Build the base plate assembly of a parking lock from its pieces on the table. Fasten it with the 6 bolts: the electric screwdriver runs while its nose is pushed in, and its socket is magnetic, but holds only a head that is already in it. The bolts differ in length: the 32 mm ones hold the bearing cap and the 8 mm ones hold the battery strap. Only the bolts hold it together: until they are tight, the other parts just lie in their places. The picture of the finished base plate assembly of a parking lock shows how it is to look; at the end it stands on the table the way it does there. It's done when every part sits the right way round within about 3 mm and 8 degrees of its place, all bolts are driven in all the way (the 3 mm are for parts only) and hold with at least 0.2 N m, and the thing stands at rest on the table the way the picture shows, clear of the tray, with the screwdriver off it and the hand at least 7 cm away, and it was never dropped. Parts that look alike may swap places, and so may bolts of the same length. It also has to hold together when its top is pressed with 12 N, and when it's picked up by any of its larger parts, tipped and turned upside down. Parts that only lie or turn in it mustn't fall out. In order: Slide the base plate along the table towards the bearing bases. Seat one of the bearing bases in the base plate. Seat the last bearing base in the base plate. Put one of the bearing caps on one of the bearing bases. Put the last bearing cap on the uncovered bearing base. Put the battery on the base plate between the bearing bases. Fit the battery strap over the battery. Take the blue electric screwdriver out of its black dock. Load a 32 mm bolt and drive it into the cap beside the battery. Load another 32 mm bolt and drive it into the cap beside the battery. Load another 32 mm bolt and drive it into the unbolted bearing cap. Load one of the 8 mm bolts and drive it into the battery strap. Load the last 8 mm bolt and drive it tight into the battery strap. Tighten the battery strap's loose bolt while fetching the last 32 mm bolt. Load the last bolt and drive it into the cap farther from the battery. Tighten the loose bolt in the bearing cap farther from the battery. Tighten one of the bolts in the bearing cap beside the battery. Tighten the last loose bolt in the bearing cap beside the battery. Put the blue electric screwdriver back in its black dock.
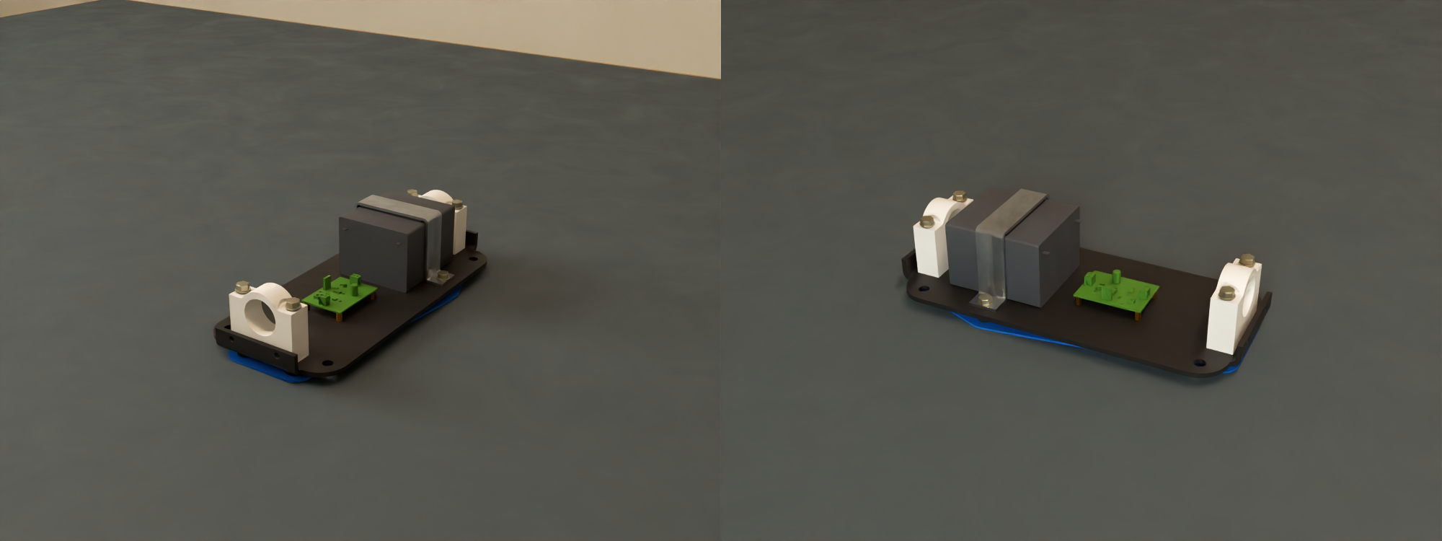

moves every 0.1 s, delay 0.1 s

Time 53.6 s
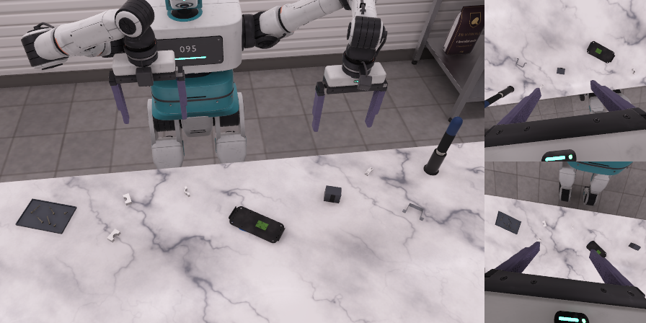C549 R448676438500600500599500511128e385643462 L564687442500600500401500488128e575633515

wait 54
R501500500 L501500501 B500500504
R504500500500499500500 L504500504500499500500 B500500511
R508500500500498500500 L508500508500498500500 B500500518
R511500500500497500500 L510500511500497500500 B500500524
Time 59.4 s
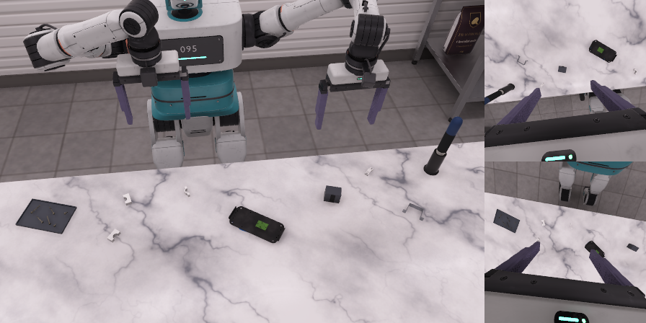C549 R453676438501600500599499516128e389642459 L569687447500600500401500483128e577633521

R511500499500497500500 L510500511500497500500 B500500531
R511500500500497500500 L510500511500497500500 B500500537
R511500501500497500500 L509500512500497500500 B500500543
R511500501500498500500 L508500512500498500500 B500500548
